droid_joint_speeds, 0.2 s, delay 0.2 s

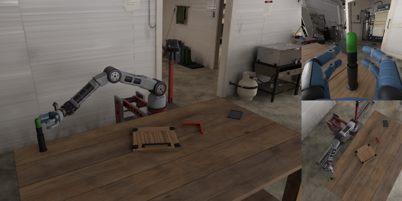R joints 88 61 64 127 49 -49, 511 -914 163, 64 -77 -1, -77 -64 1, 51, tips 19 -34 146, 18 33 146, -18 33 146, -18 -34 147. Torso joints 250. Base. Camera 2023 -1037 881, -80 46 -38, 50 87 0

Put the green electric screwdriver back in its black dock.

[0.06, -0.26, 0.26, -0.06, 0.03, 0.04, 0.59, 0.000, 0.000, 0.000, 0.000, 0.000, 0.000, 0.000, 0.000, 0.000, 0.000, 0.000, 0.000, 0.000, 0.000, 0.000, 0.00]
